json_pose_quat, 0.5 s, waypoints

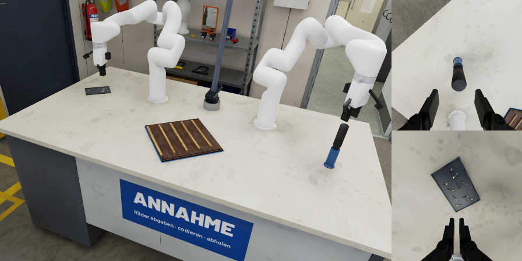R 133 -661 136, -1 0 -100, -98 -22 1, 8. L 288 672 269, 0 0 -100, 83 -56 0, 62. Camera 1533 415 805, -81 -26 -52, -35 93 7
{"right": {"position": [0.133, -0.661, 0.136], "rotation": [0.002, 0.781, -0.625, -0.005], "gripper": 0.008}, "left": {"position": [0.288, 0.672, 0.269], "rotation": [0.002, -0.884, -0.468, -0.001], "gripper": 0.062}}

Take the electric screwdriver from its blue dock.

{"right": {"position": [0.134, -0.661, 0.137], "rotation": [0.003, 0.781, -0.624, -0.004], "gripper": 0.009}, "left": {"position": [0.290, 0.670, 0.249]}}
